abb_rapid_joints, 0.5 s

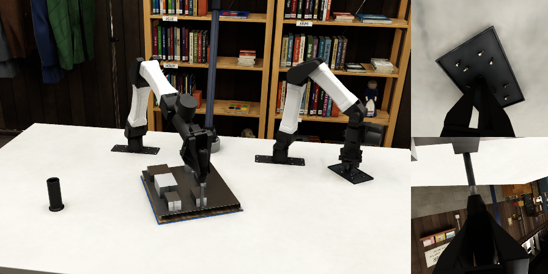R joints 38 21 94 1 90 0, 502 49 159, 71 56 -43, -62 79 0, 33. L joints -67 5 124 51 90 -74, 124 554 15, 0 0 -100, 12 99 0, 11. Camera 1689 208 791, -91 -12 -40, -14 99 2
T_ROB_R: MoveAbsJ [38.3,20.9,93.5,1.3,90.0,0.3], vmax, fine, tool0;
T_ROB_R: g_MoveTo 32.6;
T_ROB_L: MoveAbsJ [-66.6,5.0,124.3,50.6,89.9,-73.7], vmax, fine, tool0;
T_ROB_L: g_MoveTo 10.5;

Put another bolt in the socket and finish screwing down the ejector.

T_ROB_R: MoveAbsJ [38.3,21.1,94.1,0.6,90.0,0.3], vmax, fine, tool0;
T_ROB_R: g_MoveTo 22.6;
T_ROB_L: MoveAbsJ [-66.6,5.0,124.2,50.8,89.9,-74.5], vmax, fine, tool0;
T_ROB_L: g_MoveTo 0.0;
